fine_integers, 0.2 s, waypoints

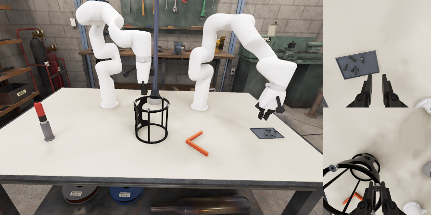R 321 -45 230, 0 0 -100, -100 0 0, 15. L 381 595 129, 0 -8 -100, -8 -99 8, 20. Camera 1145 40 559, -89 1 -46, 0 100 3
32082,-4548,22980,-22191,22166,29,1527,38122,59467,12883,30579,-1278,11,2049

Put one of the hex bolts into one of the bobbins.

32087,-4547,22985,-22197,22170,31,0,37835,62625,10902,31282,-442,-24,2049
